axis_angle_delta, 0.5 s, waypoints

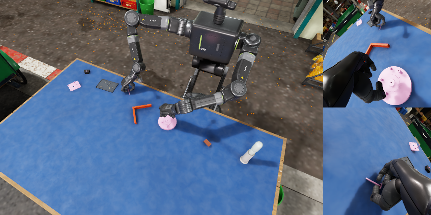R 423 -461 2, 1 1 -100, 70 -71 0, 5, tips 18 33 106, 18 62 108, 7 44 74, -10 40 66, -21 39 60. L 544 -88 90, -2 -6 -100, 6 100 -6, 18, tips 17 -24 106, 17 -70 107, 6 -44 74, -10 -40 66, -21 -39 60. Base. Camera 1137 177 1065, -52 -27 -81, -44 90 -1

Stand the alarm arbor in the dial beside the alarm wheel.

right position: -0.2 -0.1 -0.6; rotation: 0.11 0.95 -0.28 0.3; thumb: 0.0 0.0 0.0; index: 0.0 0.0 0.0; middle: 0.0 0.0 0.0; ring: 0.0 0.0 0.0; little: 0.0 0.0 0.0
left position: -0.2 0.1 -0.5; rotation: 0.79 0.61 -0.02 0.1; gripper: 1.8; thumb: 0.0 0.0 0.0; index: 0.0 0.0 0.0; middle: 0.0 0.0 0.0; ring: 0.0 0.0 0.0; little: 0.0 0.0 0.0
base: 0.0 0.0 0.0
